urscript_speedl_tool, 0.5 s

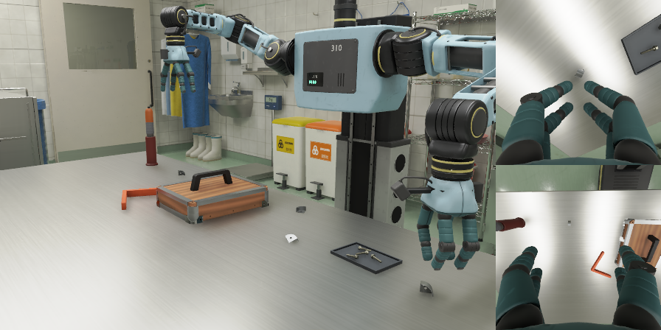R -230 59 1440, 0 100 0, 63 0 -78, 112, tips 19 -66 131, 19 66 131, -19 66 131, -19 -66 131. L 315 299 653, 0 100 0, -3 0 100, 15, tips 19 16 131, 19 -16 131, -19 -16 131, -19 16 131. Base. Camera 366, 0 22 98, 100 1 0

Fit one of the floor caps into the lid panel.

speedl(in_tool([0.000, 0.000, 0.000, 0.00, 0.00, 0.00]), a=5) # right
rq_move(0) # right
set_thumb([0.000, 0.000, 0.000]) # right
set_index([0.000, 0.000, 0.000]) # right
set_middle([0.000, 0.000, 0.000]) # right
set_ring([0.000, 0.000, 0.000]) # right
speedl(in_tool([0.000, 0.001, 0.009, 0.00, 0.00, 0.00]), a=5) # left
rq_move(219) # left
set_thumb([0.000, 0.000, 0.000]) # left
set_index([0.000, 0.000, 0.000]) # left
set_middle([0.000, 0.000, 0.000]) # left
set_ring([0.000, 0.000, 0.000]) # left
set_base([0.000, 0.000, 0.000])
